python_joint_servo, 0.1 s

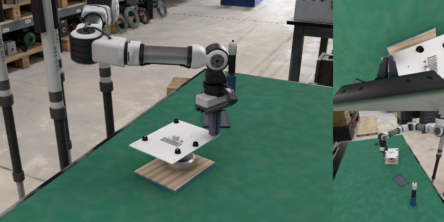R joints 67 84 -94 94 -97 86 49, 750 -183 114, 1 1 -100, -38 -92 -1, 5. Torso joints 682. Base. Camera 1153 -1236 670, -43 81 -40, 88 47 -1
arm.servo_j([1.172, 1.463, -1.634, 1.636, -1.685, 1.503, 0.862])
arm.gripper.move(0.005)
torso.move(0.682)
base.move(0.000, 0.000, 0.000)

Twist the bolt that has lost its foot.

arm.servo_j([1.172, 1.463, -1.635, 1.636, -1.684, 1.502, 0.853])
arm.gripper.move(0.000)
